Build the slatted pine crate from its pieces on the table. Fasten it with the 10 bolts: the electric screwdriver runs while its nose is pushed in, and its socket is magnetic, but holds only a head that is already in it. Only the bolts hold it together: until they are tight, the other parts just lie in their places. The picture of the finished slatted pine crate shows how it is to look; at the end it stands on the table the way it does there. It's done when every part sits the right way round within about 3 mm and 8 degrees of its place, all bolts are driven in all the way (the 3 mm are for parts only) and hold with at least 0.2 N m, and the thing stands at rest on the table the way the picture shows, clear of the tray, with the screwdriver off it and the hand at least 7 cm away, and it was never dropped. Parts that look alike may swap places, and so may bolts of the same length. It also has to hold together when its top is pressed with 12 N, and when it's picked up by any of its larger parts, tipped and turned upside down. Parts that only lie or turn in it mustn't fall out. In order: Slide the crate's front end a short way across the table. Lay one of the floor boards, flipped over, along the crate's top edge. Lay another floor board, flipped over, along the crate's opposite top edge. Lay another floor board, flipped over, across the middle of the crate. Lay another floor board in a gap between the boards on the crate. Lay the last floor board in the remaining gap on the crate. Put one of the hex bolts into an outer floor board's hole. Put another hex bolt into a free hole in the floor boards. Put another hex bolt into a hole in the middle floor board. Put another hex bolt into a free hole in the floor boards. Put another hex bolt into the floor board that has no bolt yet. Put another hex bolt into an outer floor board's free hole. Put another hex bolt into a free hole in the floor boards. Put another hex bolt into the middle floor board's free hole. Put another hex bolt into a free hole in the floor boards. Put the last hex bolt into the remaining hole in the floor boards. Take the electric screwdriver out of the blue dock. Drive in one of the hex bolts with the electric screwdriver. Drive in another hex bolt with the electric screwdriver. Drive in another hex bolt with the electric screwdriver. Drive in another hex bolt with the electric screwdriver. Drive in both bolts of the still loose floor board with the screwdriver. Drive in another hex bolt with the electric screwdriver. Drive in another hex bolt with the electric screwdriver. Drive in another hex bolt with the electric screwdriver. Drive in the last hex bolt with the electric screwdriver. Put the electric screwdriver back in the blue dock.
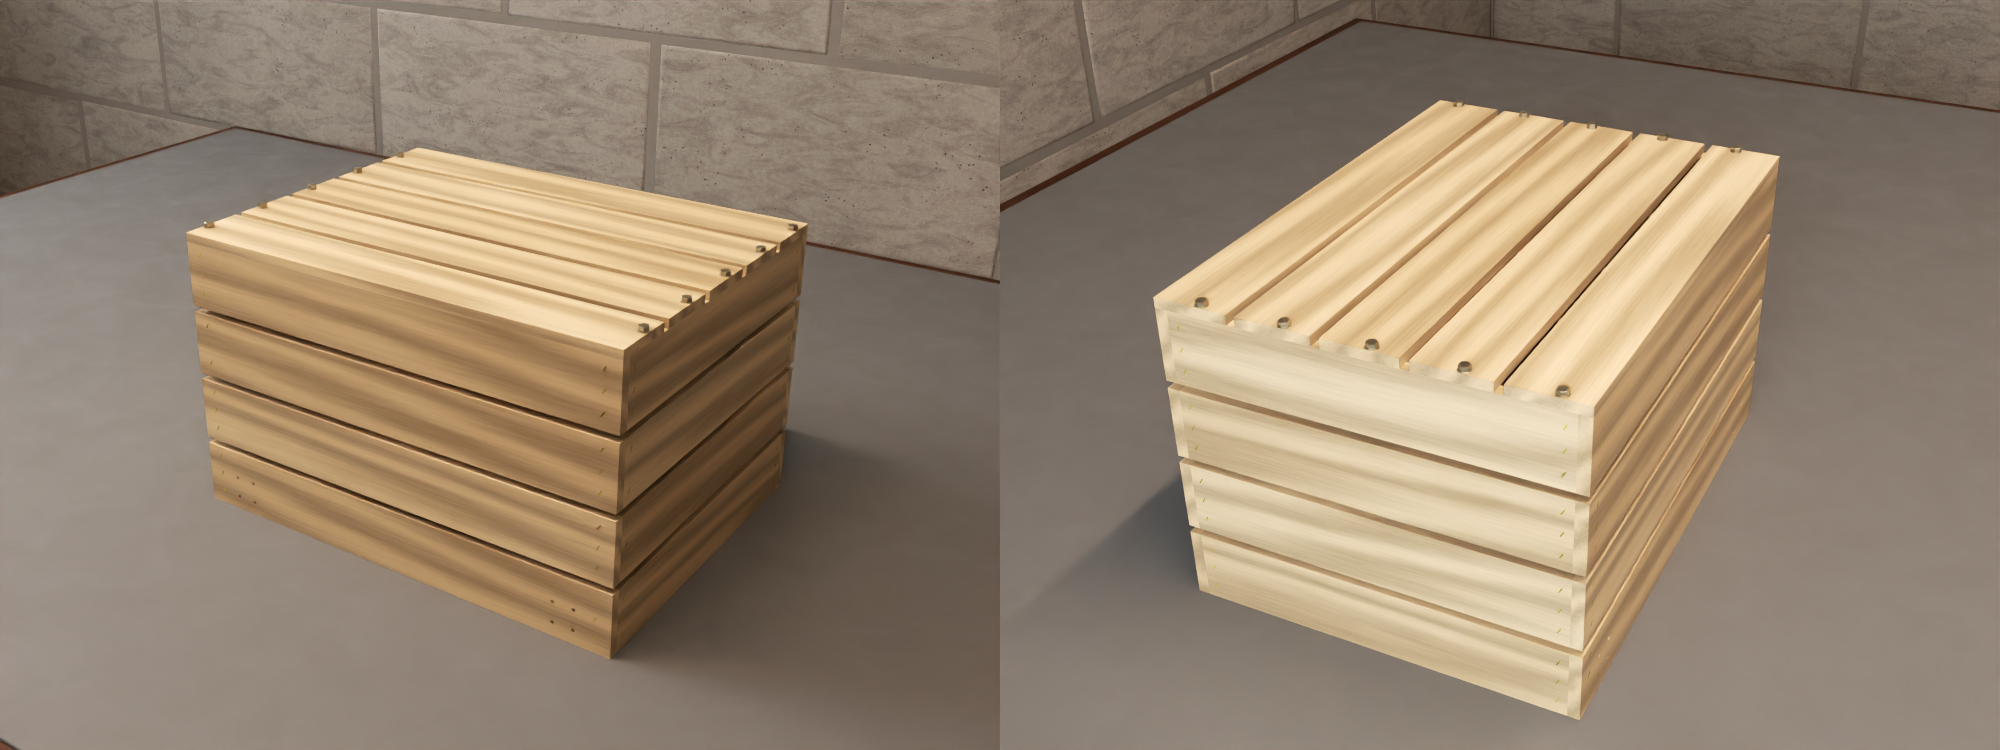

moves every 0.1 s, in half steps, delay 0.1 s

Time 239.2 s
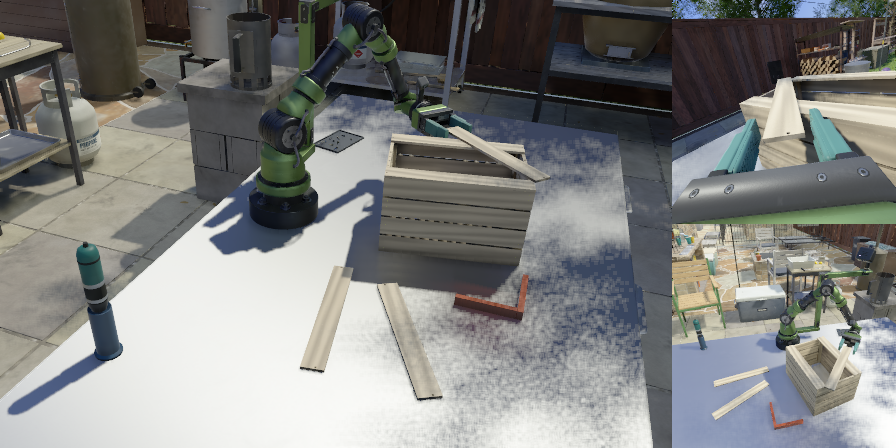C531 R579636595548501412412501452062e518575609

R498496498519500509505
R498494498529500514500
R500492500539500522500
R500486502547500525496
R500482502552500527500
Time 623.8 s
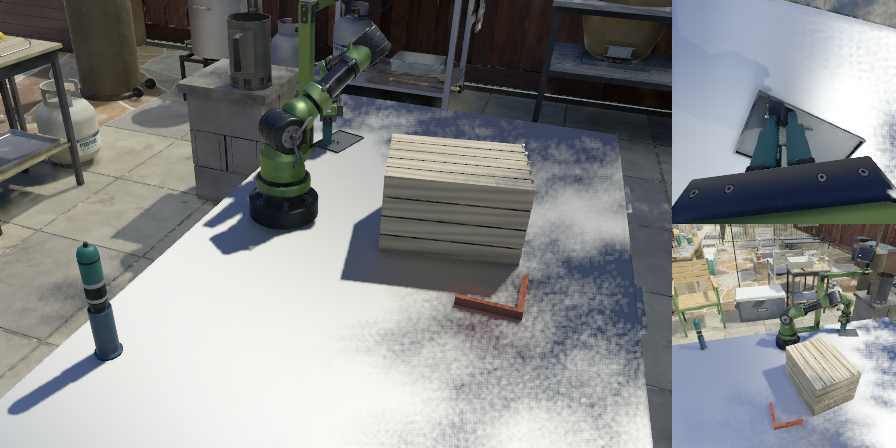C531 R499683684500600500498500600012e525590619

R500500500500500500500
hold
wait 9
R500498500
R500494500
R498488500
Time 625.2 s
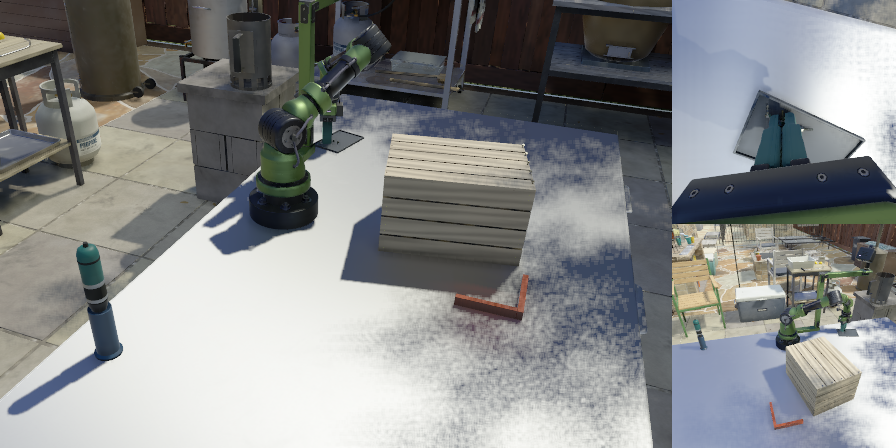C531 R499682684500600500497500600006e524590619

R498484498
R500480498
R502478500
R504480500500502500500
R510482493500504500500
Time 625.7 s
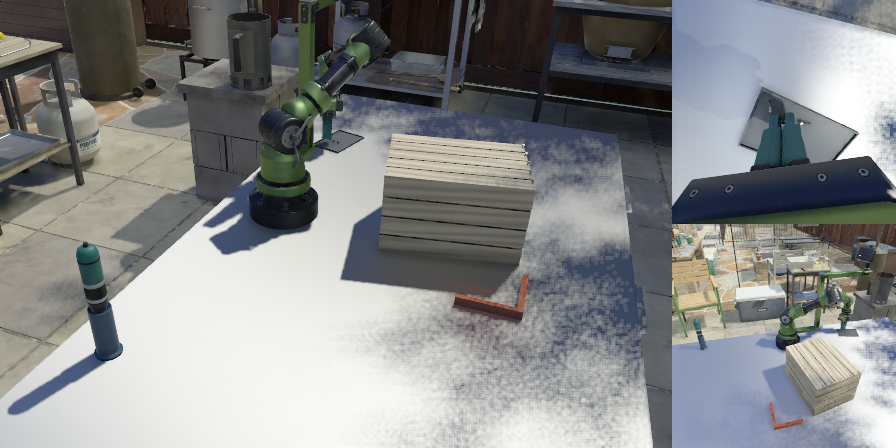C531 R499677684500600500498500600006e524587618

R527478484500512500500e511490475
R543474476500522500500
R560468465500532500500
R570464454500540500500
R575462446498544500500e508470433
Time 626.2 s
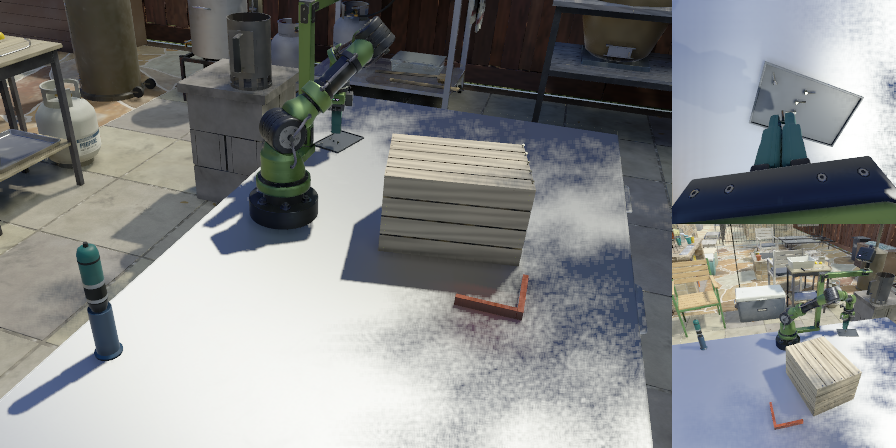C531 R512669676500600500521499598006e526581606

R577460442498546500500
R577458438500546500500
R575458436500546500500
R568460434498546500500e488474437
R564460430498548500500
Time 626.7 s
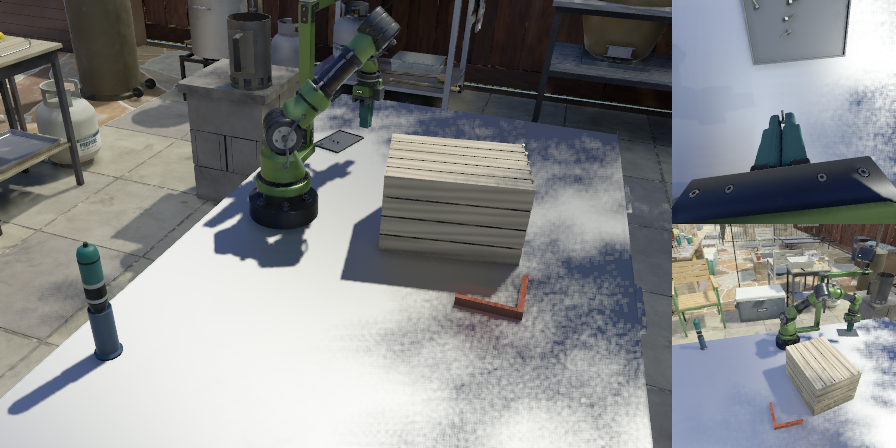C531 R532658660500600500561500579006e525573587

R558458425500548500500
R550458421500548500500
R547460417498548500500e463472446
R547462417498550500500
R545458415498550500500
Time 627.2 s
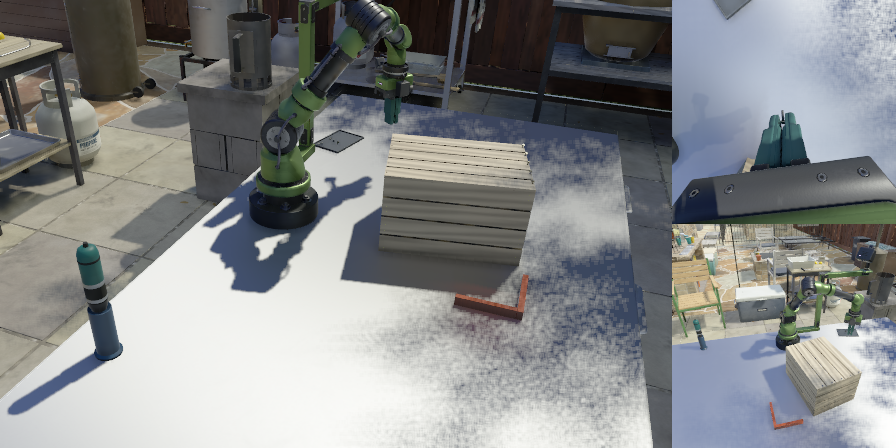C531 R546648641500600500588500548006e516565571

R539454414500550500500
R531456412500550500500e444474467
R523460409498550500500
R519460407498552500500
R515458407498552500500e436478496
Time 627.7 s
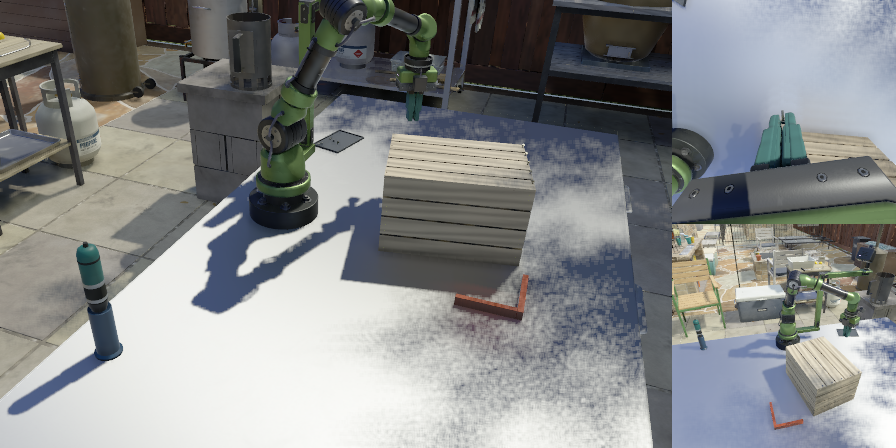C531 R555636617500600500600500503006e500557564

R511458405500552500500
R505462404500554500500
R499474402498556500500
R492484400498558502500
R484494399500560502500
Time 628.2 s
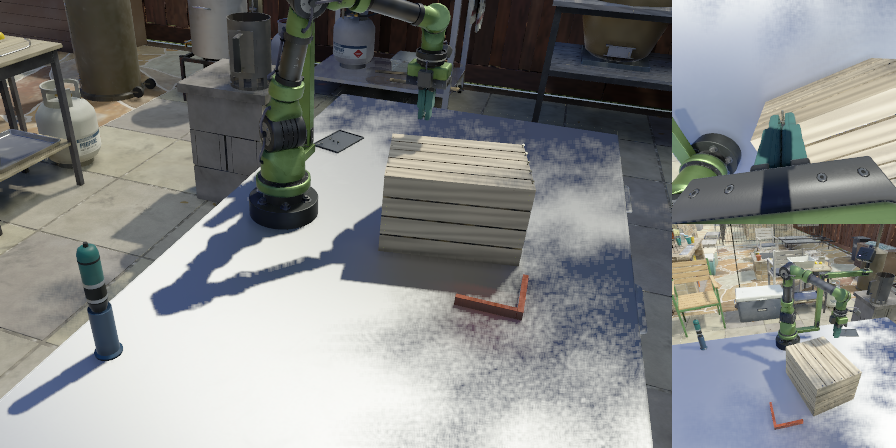C531 R557627591500600500588500453006e483552571

R478500397500562500500e470496570
R474502399498562500500
R469500406498562500500
R461500408498564500500
R455500412500564500500e491500513
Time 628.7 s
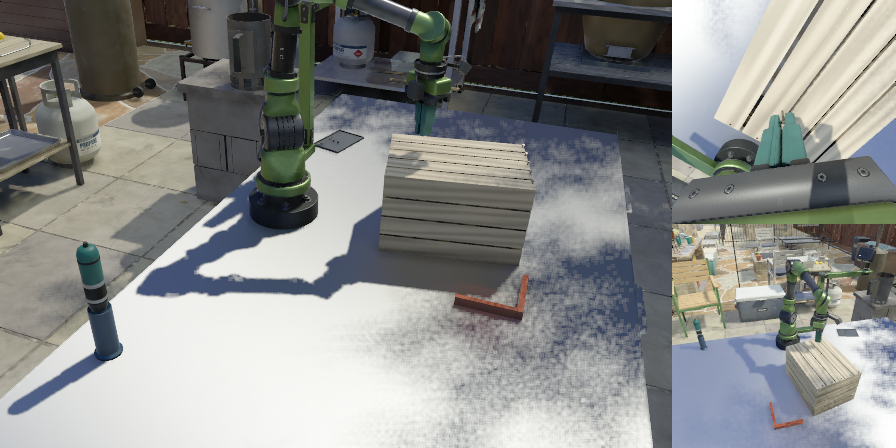C531 R550626562500600500542500409006e477552585

R454510420500560502500
R456520434498552502500
R463524450498538500500e494500494
R474524467500526500500
R487522483500514500500
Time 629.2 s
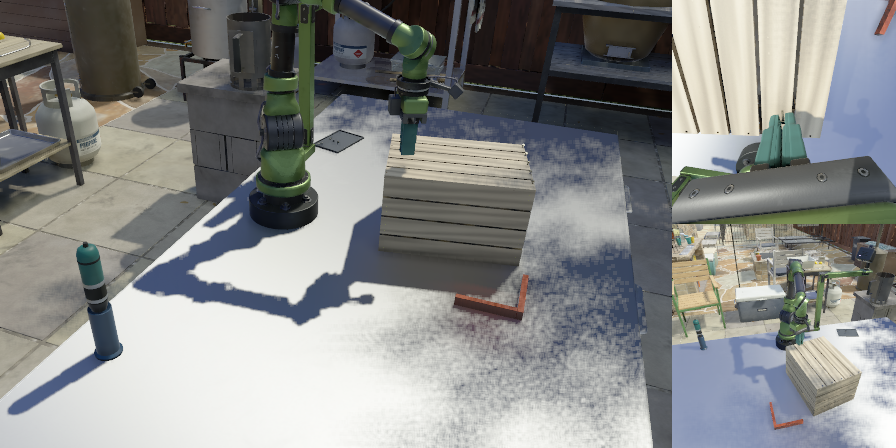C531 R540631546500600501500501400006e476552584

R494516492
R498508498
hold
hold
hold
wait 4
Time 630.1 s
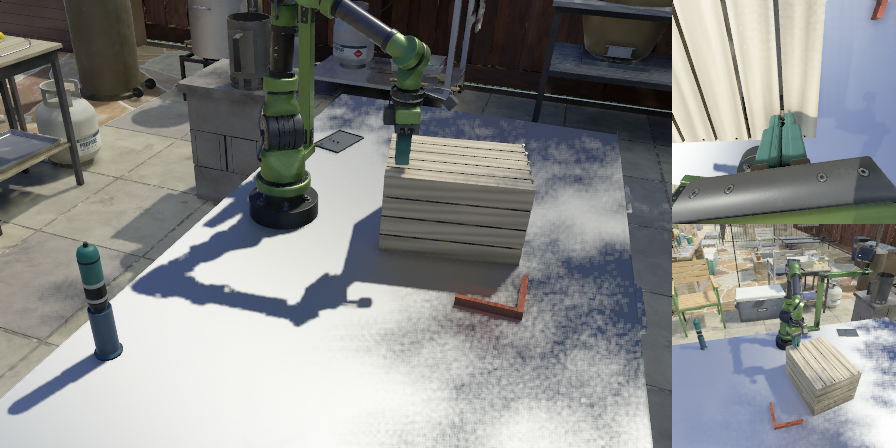C531 R539633544500600500498500400006e476552583

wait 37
R500504500
R500510502
R500512502
R502512500
R502510500
R500508500500500500514
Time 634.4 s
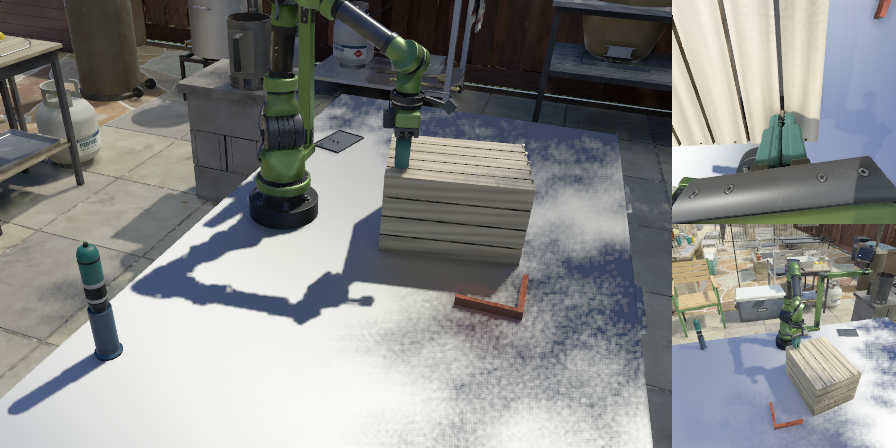C531 R539636545500600500498500400006e476552582

R500506500500500500507
hold
hold
hold
hold
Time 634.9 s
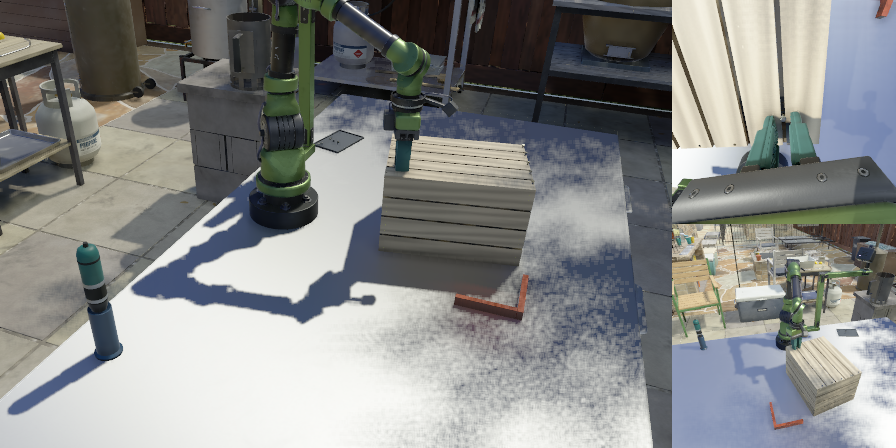C531 R539636545500600500498500400013e476552581

hold
hold
hold
hold
hold
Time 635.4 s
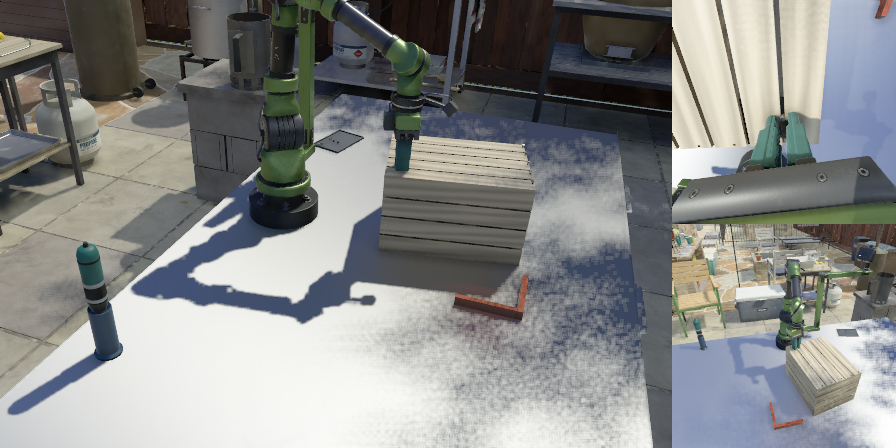C531 R539636545500600500498500400013e476552581

hold
hold
hold
hold
hold
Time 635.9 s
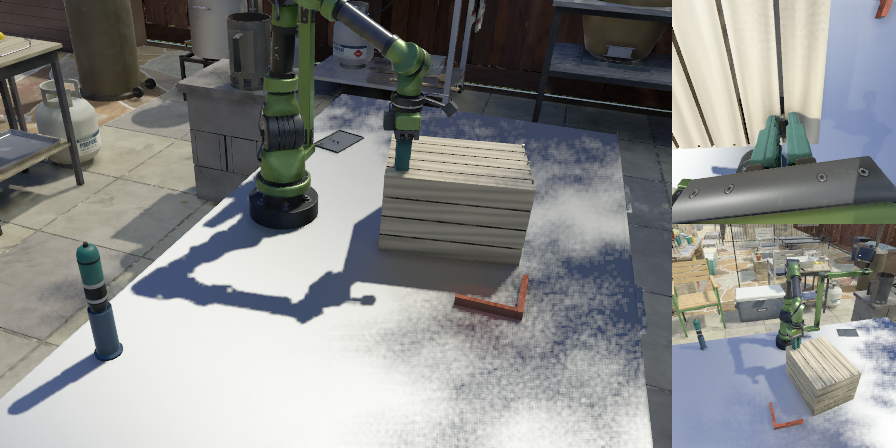C531 R539636545500600500498500400013e476552581

hold
hold
hold
hold
hold
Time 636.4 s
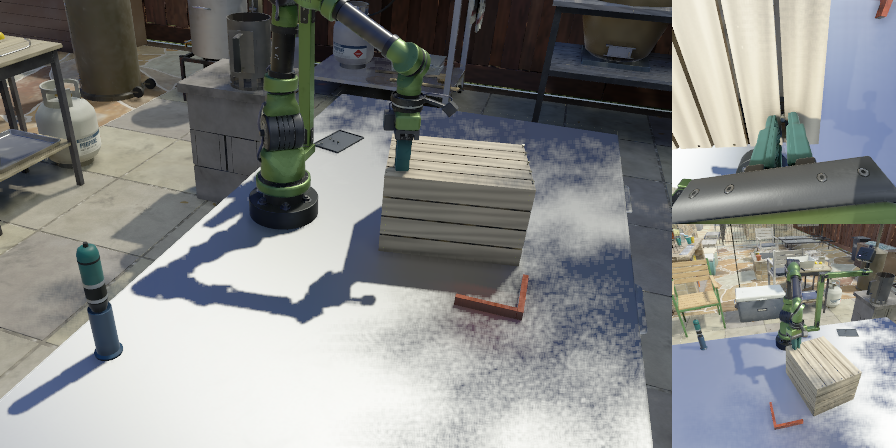C531 R539636545500600500498500400013e476552581

hold
hold
hold
hold
hold
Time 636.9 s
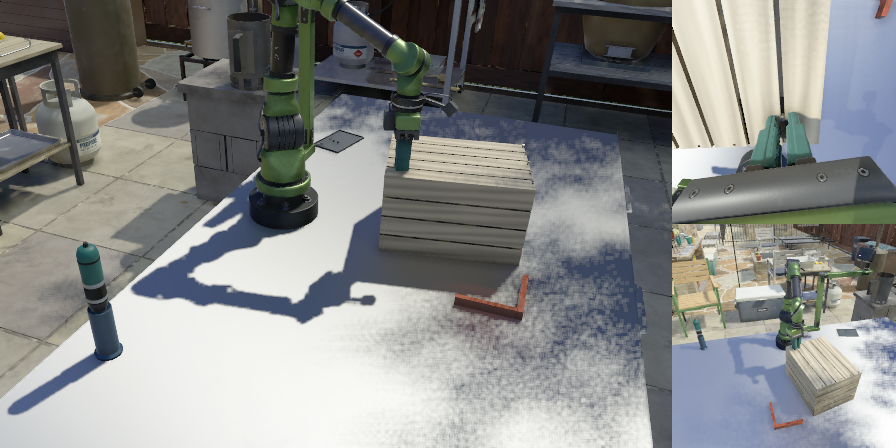C531 R539636545500600500498500400013e476552581

hold
R498504500500500500487
hold
hold
hold
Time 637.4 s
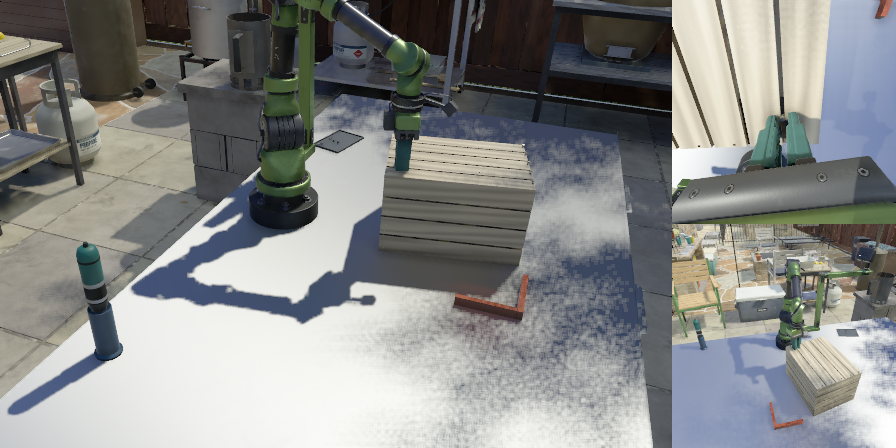C531 R539636545500600500498500400013e476552582

hold
hold
hold
hold
hold
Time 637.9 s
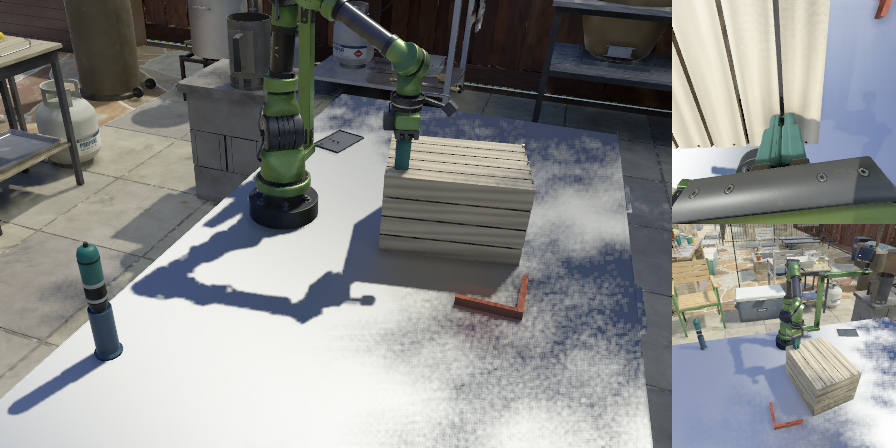C531 R539636544500600500498500400005e476552582

hold
hold
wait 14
R500502500
R500498500500500500500
R500494500
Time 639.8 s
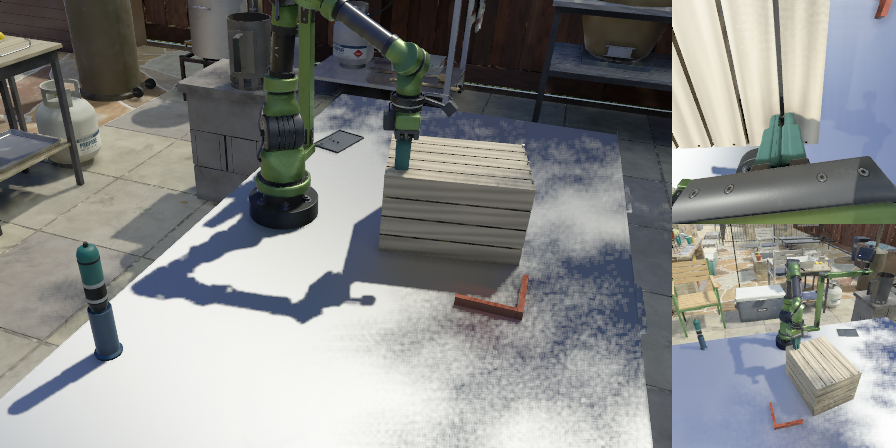C531 R539636545500600500498500400005e476552582

R500488500
R500484500
R500482500
R500484500
R498490500
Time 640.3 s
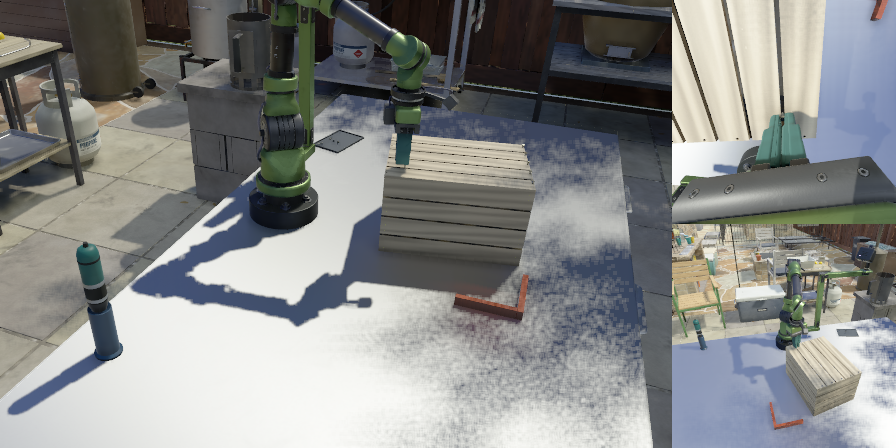C531 R539632545500600500497500400005e476552584

R492492496
R484490493
R475494489
R467498484
R467500482
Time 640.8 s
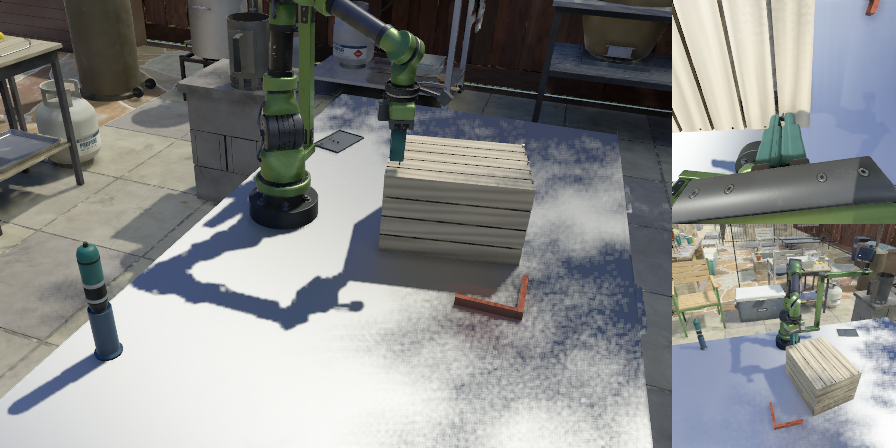C531 R534630542500600500498500400005e474552587

R469498482
R475500485
R481500491
R490500495
hold
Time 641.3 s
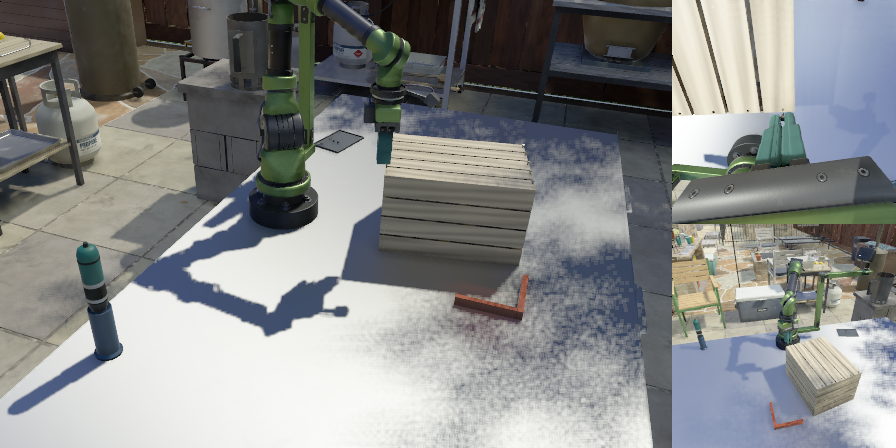C531 R528630539500600500498500400005e473553590

R500500500
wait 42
R500502500
R502504500
R504506500
R504508500500500498500
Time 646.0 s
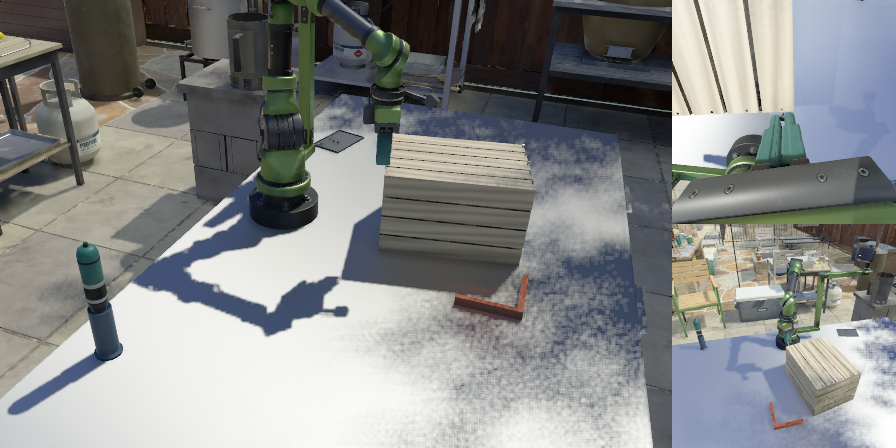C531 R529631539500600500498500400005e473553589

R502508502
R502504502
R502502500
hold
hold
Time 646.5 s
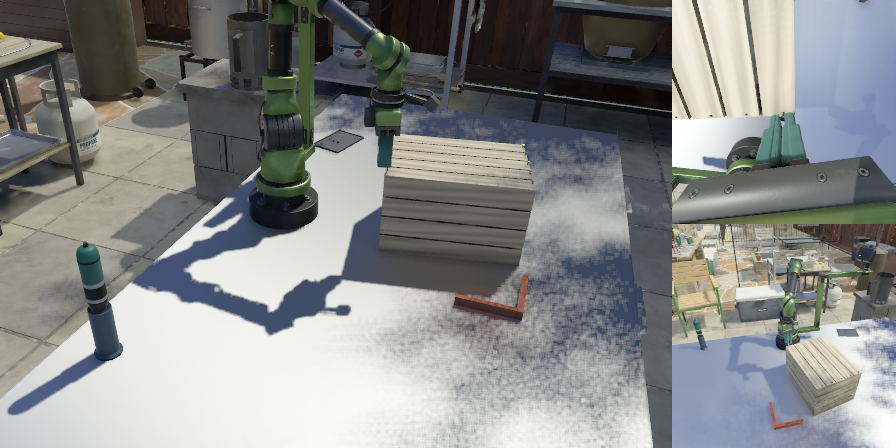C531 R529632539501600500498500400005e473553589

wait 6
R498502502
R498504502
R500504500
R500504500
R498504500
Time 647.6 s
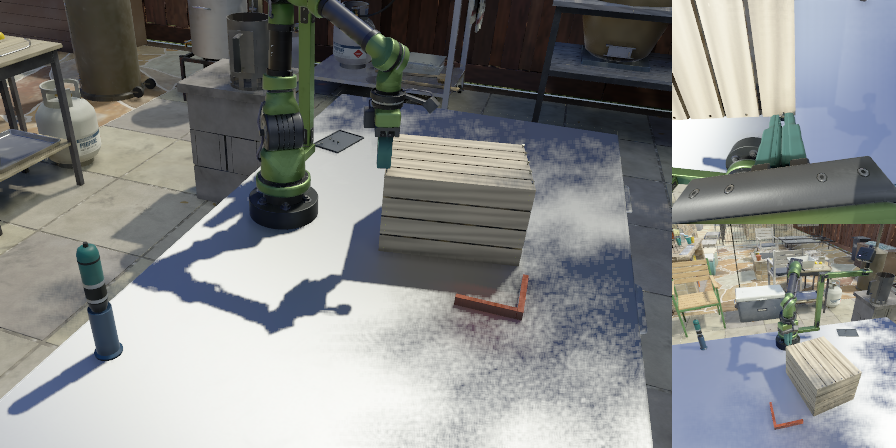C531 R529633539501600500498500400005e473553589

R500506500
R500506500
R500506500
hold
hold
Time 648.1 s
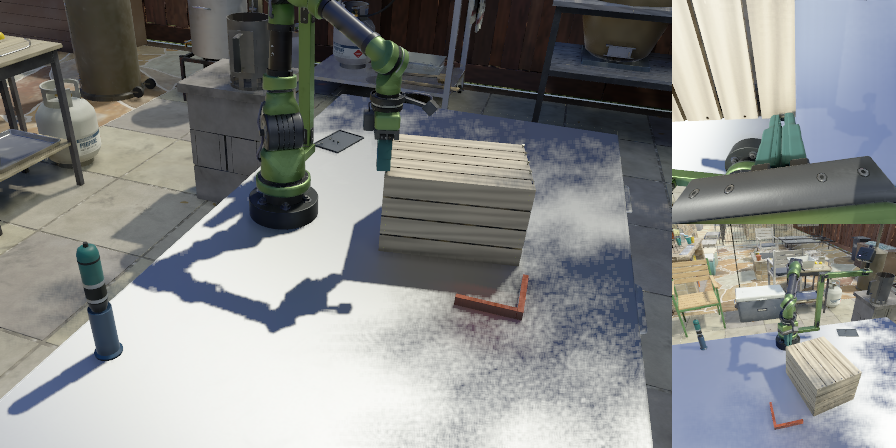C531 R529634539501600500498500400005e473553588

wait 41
R500500500500500500514
R500500500500500500508
hold
hold
hold
hold
hold
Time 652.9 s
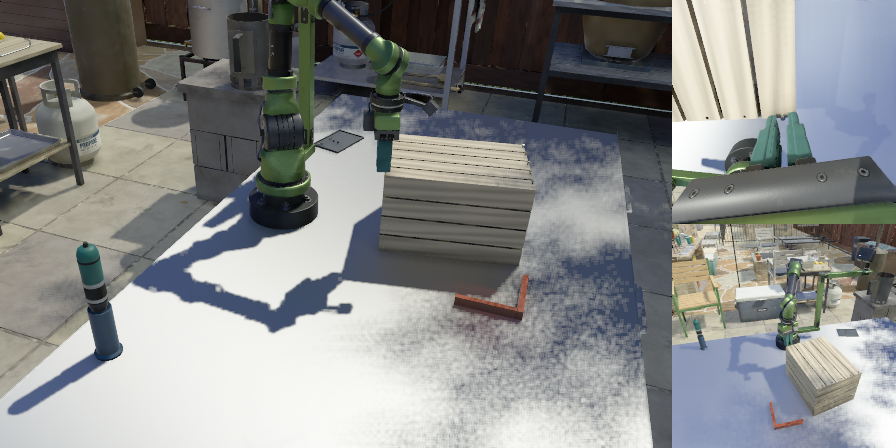C531 R529634539501600500498500400013e473553588

R500498500
R500494500
R500490500
R500488500
R500482500
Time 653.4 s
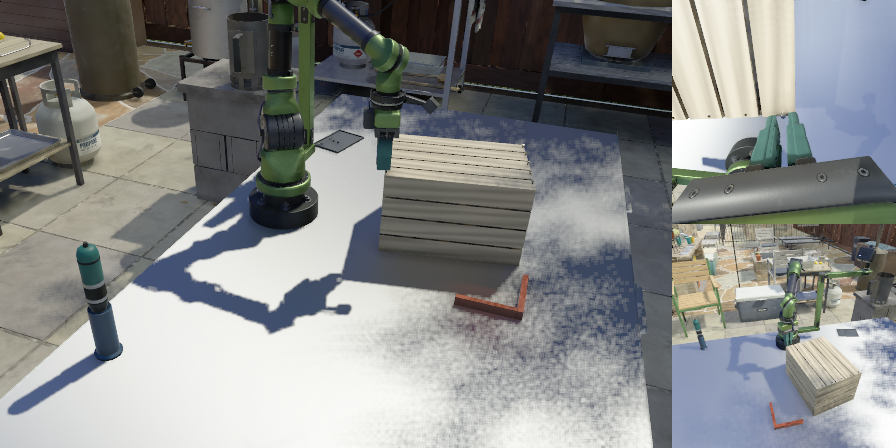C531 R529632539501600500498500400013e473553589

R500476500
R502478502500498500500
R506484504500496500500
R515486515500486500500
R528486529500476500500
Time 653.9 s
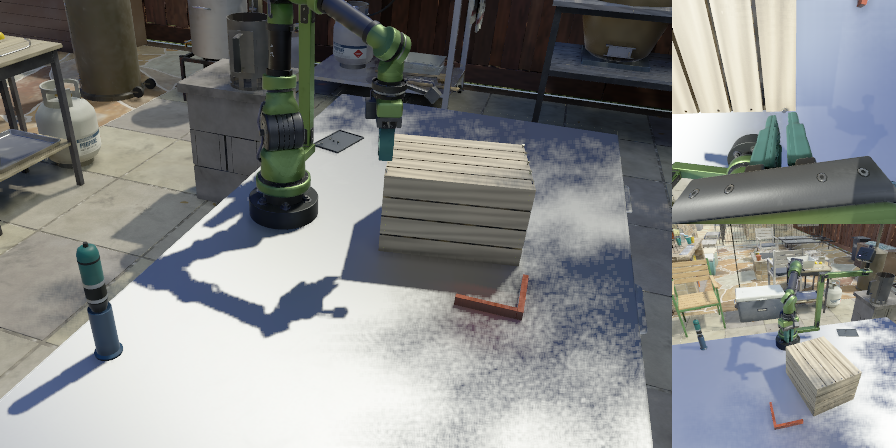C531 R530627540501600500502500400013e472553590

R540486544500462500500
R551490559500450500500
R558496571500442500500
R558502575500438500500
R552502579500438500500
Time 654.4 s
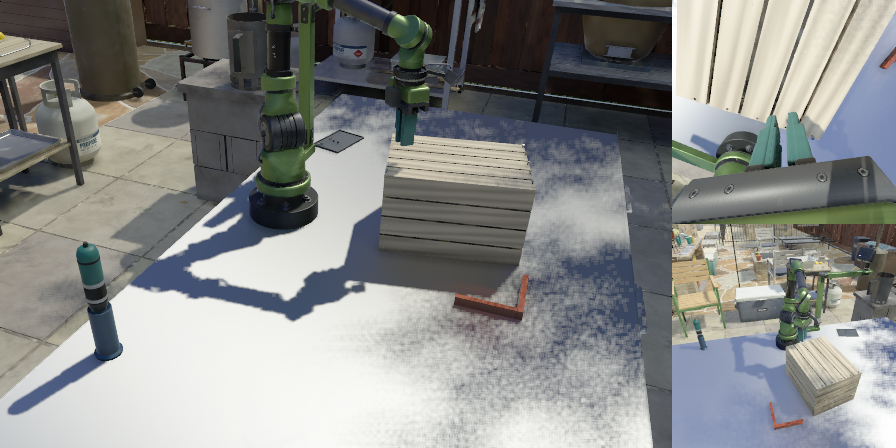C531 R544625557501600500548500412013e473552586

R545500586500438500500
R537498592500440500500
R531498596500440500500
R526500599500442500500
R520502599502442500500
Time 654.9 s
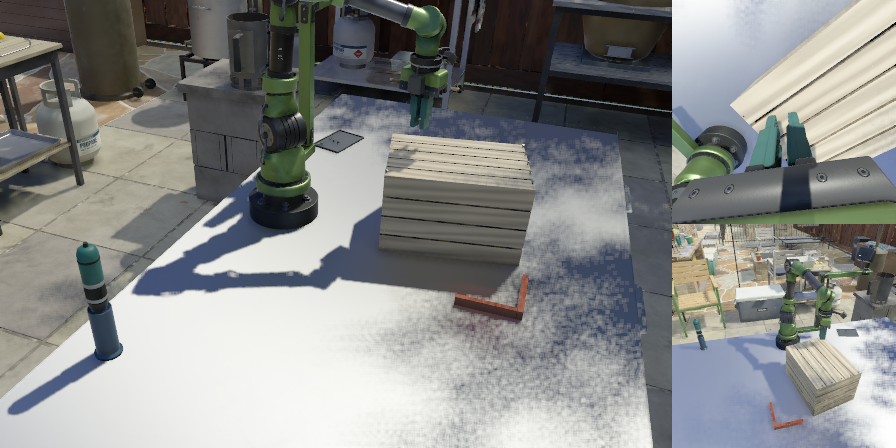C531 R553625585500600499590500456013e476552581

R514508599502444500500
R507514596500446498500
R497524594500448500500
R491534595502450500500e548508467
R487540593502452500500
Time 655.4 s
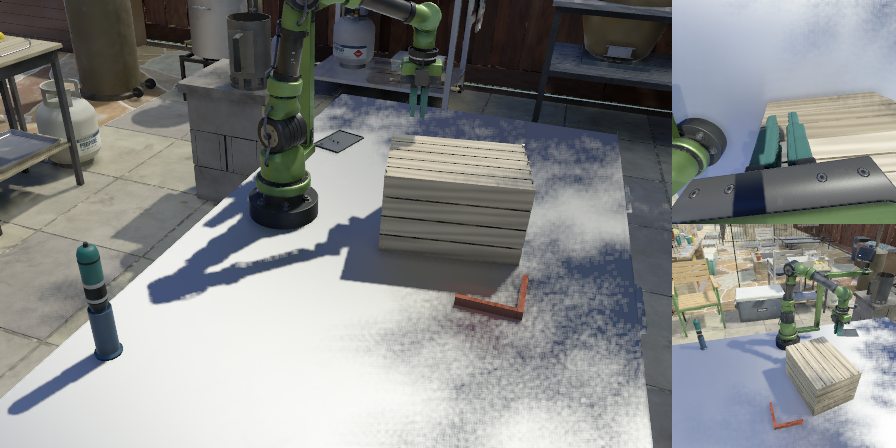C531 R553630609500600500600500501013e486553574

R481538589500452500500
R475540590500452500500
R473540588502454500503
R467542586502454500500
R460542582500454500500
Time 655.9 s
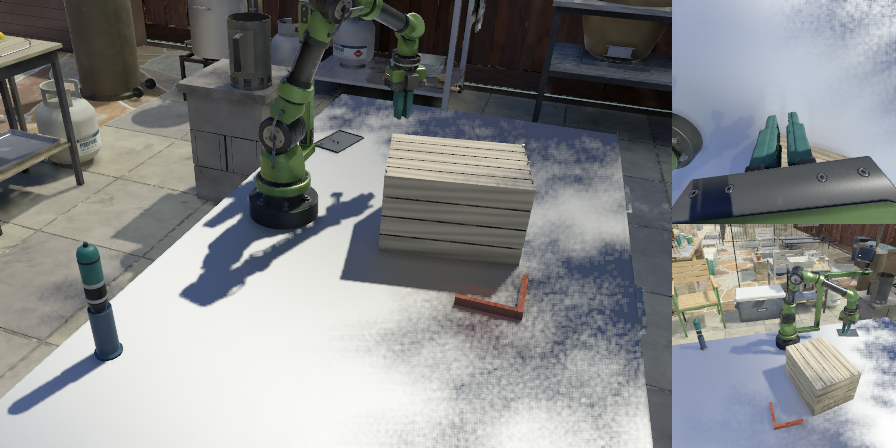C531 R546642632500600500590500544013e503557573

R456544577500454500500
R454544573502454500503
R452544573502456500496e546528536
R448542575502456500500
R442542573500456500500
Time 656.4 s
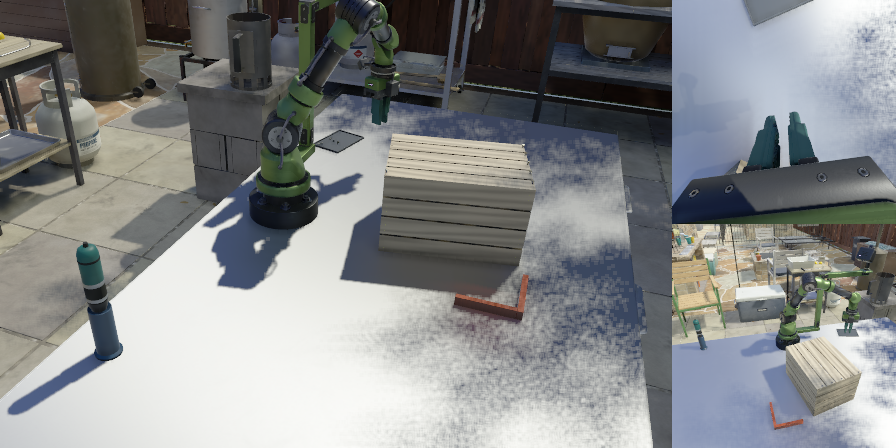C531 R532654653500600500563500577012e516565583

R438542568500456500500
R433540562502456500500e523530555
R429538560502456500500
R425540558500458500500
R423540554500458500500
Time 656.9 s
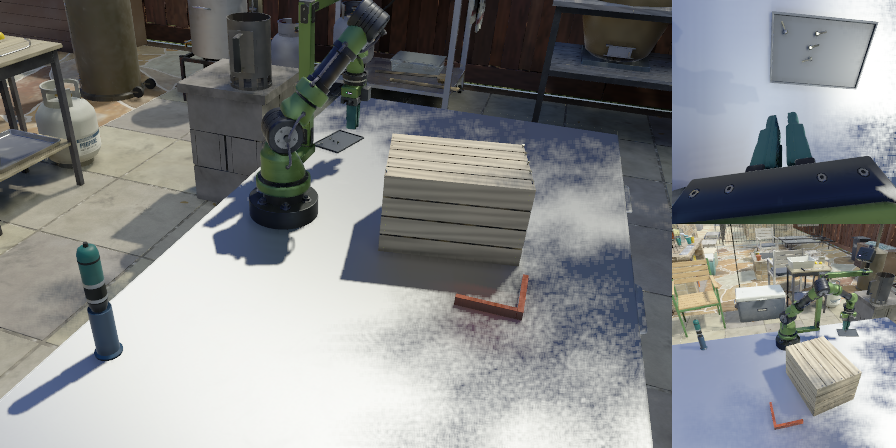C531 R513665669501600499527500596012e521572600

R427540548502462500500e503534562
R432540544502466500500
R448538533500474500500
R467532520500484500500
R485524511502492502500
